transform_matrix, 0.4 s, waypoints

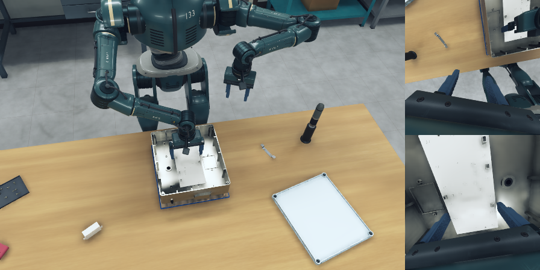R 416 -1 815, 0 0 -100, 2 -100 0, 108. L 324 213 1024, 0 0 -100, -42 -91 0, 60. Base. Camera 1215 -150 1978, -60 16 -79, 20 98 4
right matrix: 1.000 0.023 0.005 0.416 0.023 -1.000 0.001 -0.001 0.005 -0.001 -1.000 0.815; gripper: 0.108
left matrix: 0.906 -0.424 0.003 0.324 -0.424 -0.906 0.004 0.213 0.001 -0.005 -1.000 1.024; gripper: 0.060
base: 0.000 0.000 0.000

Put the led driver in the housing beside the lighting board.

right matrix: 1.000 0.023 0.005 0.416 0.023 -1.000 0.001 -0.001 0.005 -0.001 -1.000 0.830
